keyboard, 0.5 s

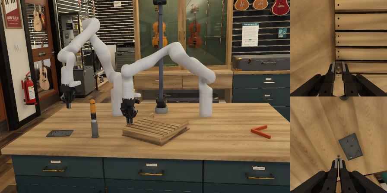R -508 453 1673, -8 99 7, -46 3 -89, 2. L -119 546 1602, -1 100 2, 79 1 -62, 14. Camera 633, -1 24 97, 100 4 0

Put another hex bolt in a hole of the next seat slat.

R> d102 r28 w30 k3 q7 l11 x2 L> a3 r35 w6 e4 j2
